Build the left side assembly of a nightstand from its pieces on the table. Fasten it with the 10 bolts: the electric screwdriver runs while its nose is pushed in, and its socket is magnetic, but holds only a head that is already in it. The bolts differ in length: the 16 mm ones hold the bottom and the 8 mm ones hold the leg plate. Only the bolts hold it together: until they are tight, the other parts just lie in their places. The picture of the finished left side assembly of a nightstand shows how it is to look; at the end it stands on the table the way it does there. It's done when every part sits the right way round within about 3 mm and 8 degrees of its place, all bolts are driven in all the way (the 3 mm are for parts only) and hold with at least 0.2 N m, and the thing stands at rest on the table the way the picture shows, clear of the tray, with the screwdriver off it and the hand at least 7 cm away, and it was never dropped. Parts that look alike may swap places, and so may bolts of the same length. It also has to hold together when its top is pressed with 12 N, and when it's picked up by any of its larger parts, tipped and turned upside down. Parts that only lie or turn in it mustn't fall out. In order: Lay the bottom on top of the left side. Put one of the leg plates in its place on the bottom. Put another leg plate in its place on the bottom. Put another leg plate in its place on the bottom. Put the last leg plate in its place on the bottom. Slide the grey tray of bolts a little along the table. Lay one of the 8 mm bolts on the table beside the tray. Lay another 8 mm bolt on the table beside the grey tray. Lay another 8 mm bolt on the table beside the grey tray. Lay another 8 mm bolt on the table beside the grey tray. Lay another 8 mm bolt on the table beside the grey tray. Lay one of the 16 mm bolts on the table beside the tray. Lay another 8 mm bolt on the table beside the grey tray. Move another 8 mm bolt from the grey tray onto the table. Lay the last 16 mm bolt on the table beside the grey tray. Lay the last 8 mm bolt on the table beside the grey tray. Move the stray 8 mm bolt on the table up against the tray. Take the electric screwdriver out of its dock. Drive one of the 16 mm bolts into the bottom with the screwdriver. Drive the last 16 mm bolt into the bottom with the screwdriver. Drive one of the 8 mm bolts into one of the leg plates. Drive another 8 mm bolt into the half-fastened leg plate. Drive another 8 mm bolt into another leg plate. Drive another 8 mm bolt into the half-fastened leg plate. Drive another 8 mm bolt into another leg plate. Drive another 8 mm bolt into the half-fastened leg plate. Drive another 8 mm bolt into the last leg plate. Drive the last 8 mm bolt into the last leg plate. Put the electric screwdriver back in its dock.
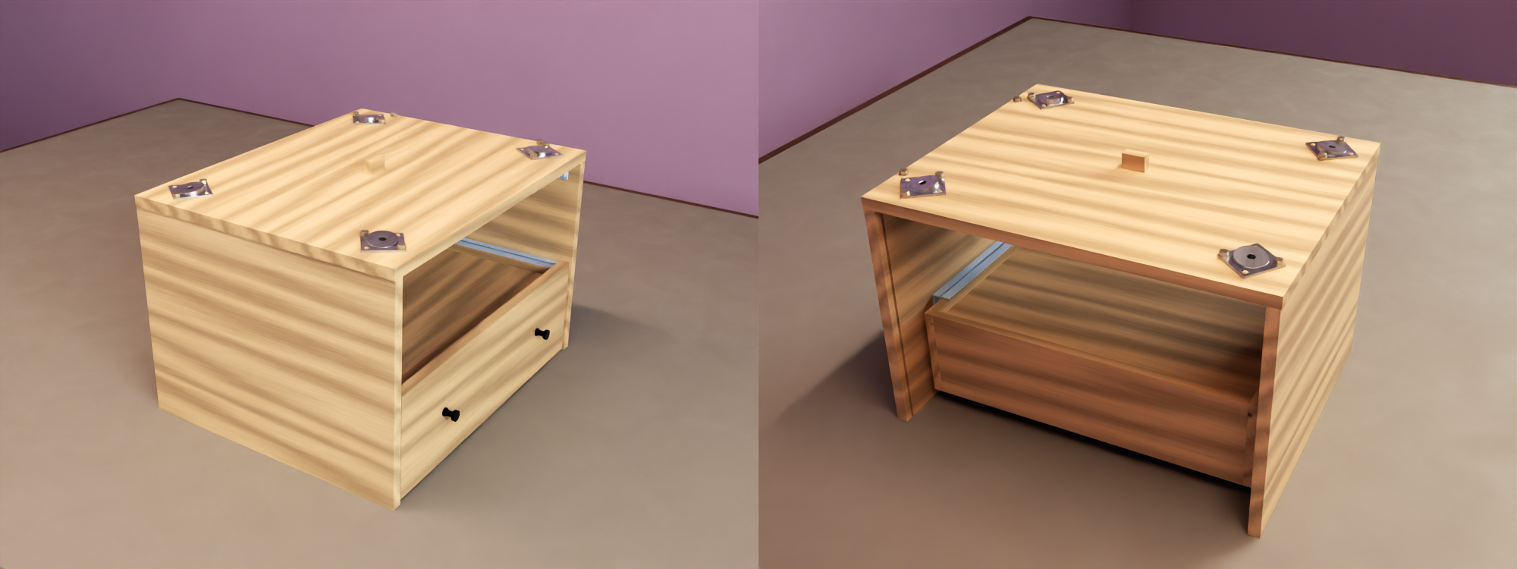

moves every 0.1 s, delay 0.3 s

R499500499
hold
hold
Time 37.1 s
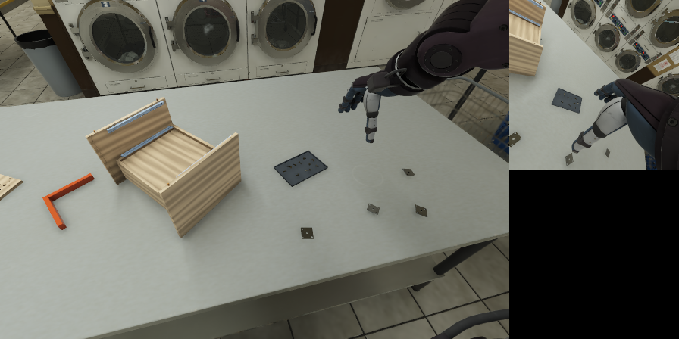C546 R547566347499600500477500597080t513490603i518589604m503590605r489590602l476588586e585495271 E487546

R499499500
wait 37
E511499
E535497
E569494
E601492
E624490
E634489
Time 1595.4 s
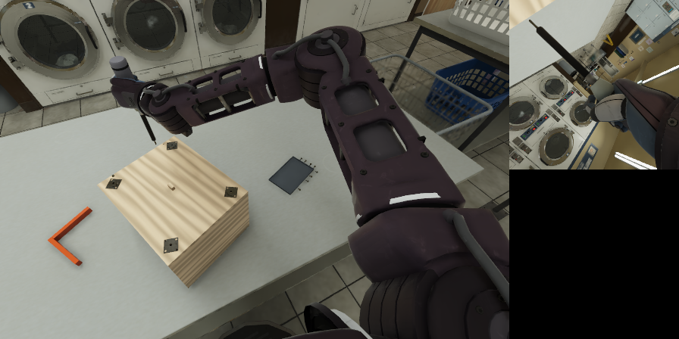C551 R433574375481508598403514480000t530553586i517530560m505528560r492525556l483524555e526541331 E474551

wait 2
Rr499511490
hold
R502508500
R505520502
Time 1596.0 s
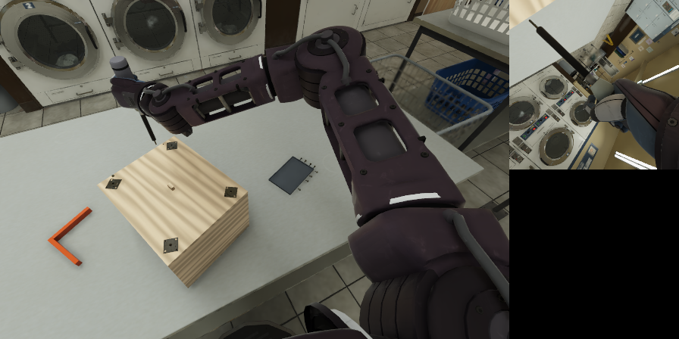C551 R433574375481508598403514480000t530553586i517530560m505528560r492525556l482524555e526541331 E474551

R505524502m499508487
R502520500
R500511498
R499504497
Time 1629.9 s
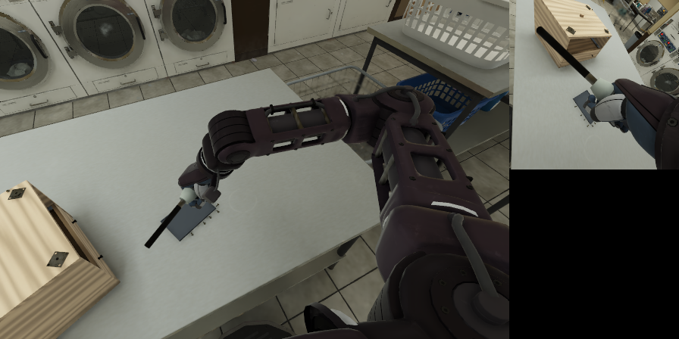C551 R474606315511598483409517538000t530553586i517530560m505528560r493525556l482524555e556560327 E474551

R520508502480522498500
R520510502480522498500
R518513500480521497500
R515517500482522495500
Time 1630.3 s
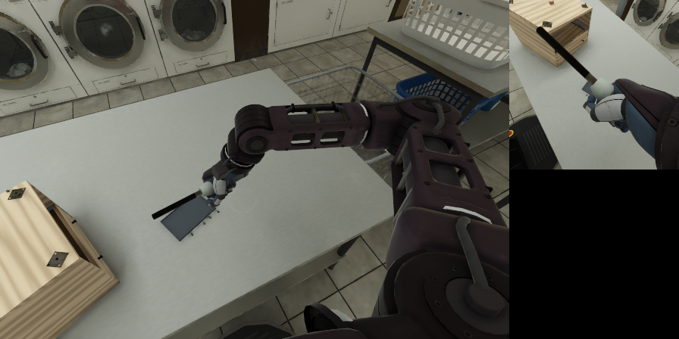C551 R481610315503587451425534557000t530553586i517530560m504528560r492525556l482524555e565563323 E474551

R511521499484523492500l500509483e507503494
R507526497487523488500
R504531496488523486500m500508488
R503535496489523484500
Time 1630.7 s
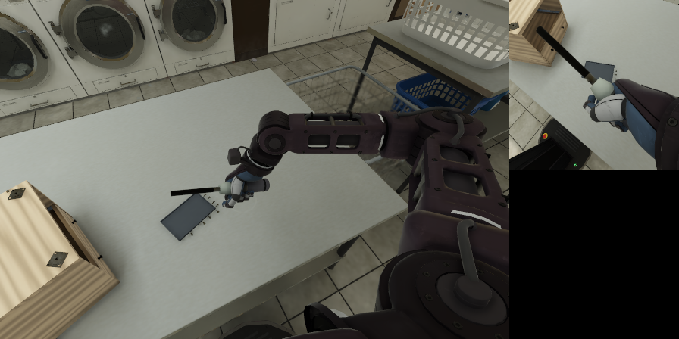C551 R488616315487570430448555565000t530553586i517530560m504528560r492525556l483524555e572565319 E474551

R502536497489523484500l499509484
R502536496489523484500
R502534494489523484500r499511491
R502534493489523484500i501509485
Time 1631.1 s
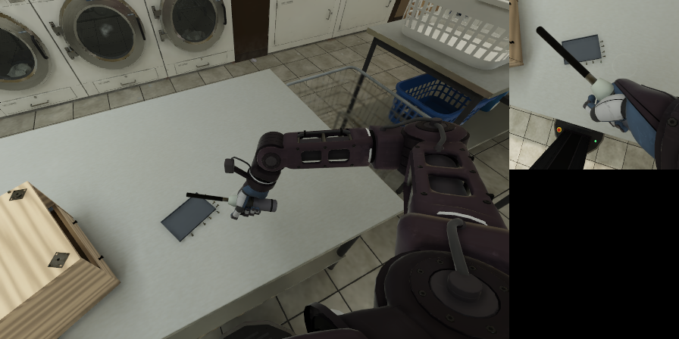C551 R490630314476560424484575564000t530553586i517530560m504528560r492525556l483524555e570570319 E474551

R502534493489523484500e487514501
R502534494489523484500
R500531496490521486500
R499527498493516489500
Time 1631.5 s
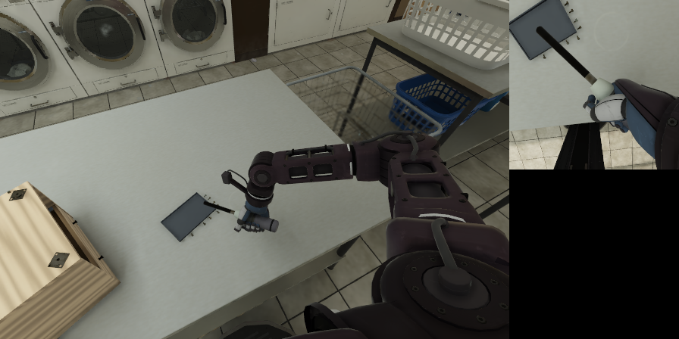C551 R490645312463554424523584549000t530553586i516530560m504528560r493525556l482524555e565577319 E474551

R497522500496510493500m501508488
R494517503499505497500
R493512505
hold
